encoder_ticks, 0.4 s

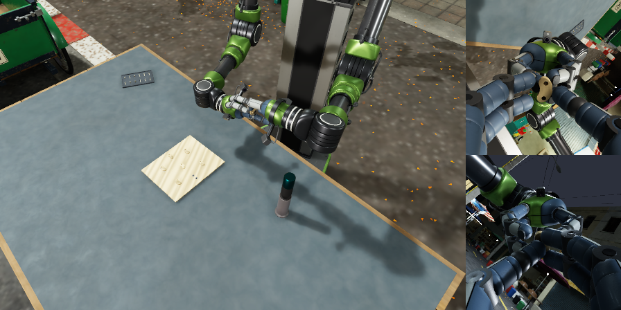R joints 0 0 87 91 -79 -65, 544 -14 333, 44 69 57, 22 -70 68, 0, tips 0 -7 144, 12 6 146, -12 7 146. L joints -1 29 78 91 -99 136, 559 10 349, -43 -70 -57, 27 -71 65, 16, tips 0 17 145, 12 -16 147, -12 -16 147. Torso joints 699. Base. Camera 1194 251 992, -56 -28 -78, -44 90 0
2043,2050,3042,3081,1154,1306,0,0,-7,144,12,6,146,-12,7,146,2041,2378,2932,3089,927,3595,16,0,17,145,12,-16,147,-12,-16,147,699,0,0,2048

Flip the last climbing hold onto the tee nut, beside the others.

2049,2050,3040,3074,1146,1301,0,0,-1,141,12,2,144,-12,2,144,2048,2386,2926,3091,920,3597,25,0,21,146,12,-20,147,-12,-21,147,699,0,0,2048
